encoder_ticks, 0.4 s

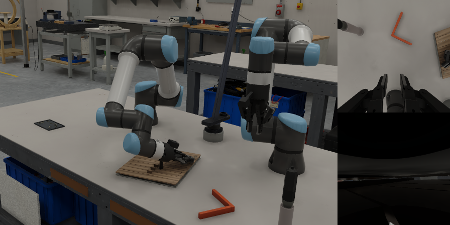R joints 31 46 81 72 44 29, 356 123 42, -86 31 -39, -36 -93 4, 6. L joints -25 -25 120 96 90 -25, 399 432 271, 1 1 -100, 0 -100 -1, 28. Camera 1555 1042 698, -72 -62 -29, -66 75 3
2405,2575,2972,2862,2544,2377,6,1766,1765,3418,3137,3073,1766,28

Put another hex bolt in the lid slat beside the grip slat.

2405,2574,2972,2862,2544,2377,21,1766,1765,3418,3137,3073,1765,28
